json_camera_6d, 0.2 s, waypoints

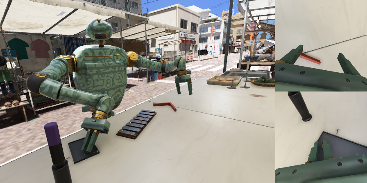R -201 226 560, -21 81 -54, -94 -3 33, 13. L 323 8 974, 17 98 8, 38 1 -93, 105. Base. Camera 374, -5 -97 -25
{"right": {"position": [-0.201, 0.226, 0.560], "rotation": [-0.254, -0.579, -0.775, -0.943, -0.029, 0.331], "gripper": 0.013}, "left": {"position": [0.323, 0.008, 0.974], "rotation": [0.911, -0.186, 0.369, 0.377, 0.009, -0.926], "gripper": 0.105}, "base": [0.000, 0.000, 0.000]}

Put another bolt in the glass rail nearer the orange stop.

{"right": {"position": [-0.200, 0.225, 0.561], "rotation": [-0.314, -0.582, -0.750, -0.905, -0.056, 0.422], "gripper": 0.013}, "left": {"position": [0.323, 0.009, 0.974], "rotation": [0.910, -0.186, 0.369, 0.377, 0.009, -0.926], "gripper": 0.105}, "base": [0.000, 0.000, 0.000]}
